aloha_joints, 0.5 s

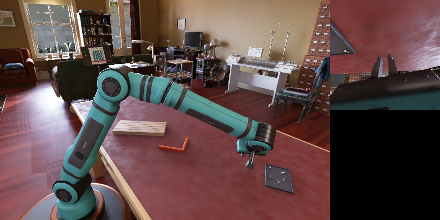R joints 77 24 89 42 72 -105, 383 -759 55, 62 14 -77, -21 98 0, 16. Base. Camera -438 -710 578, 85 36 -38, 39 -92 0
[1.343, 0.422, 1.551, 0.733, 1.261, -1.828, 0.15, 0.000, 0.000, 0.000]

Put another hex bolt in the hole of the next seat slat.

[1.409, 0.635, 1.277, 0.885, 1.453, -1.915, 0.15, 0.000, 0.000, 0.000]
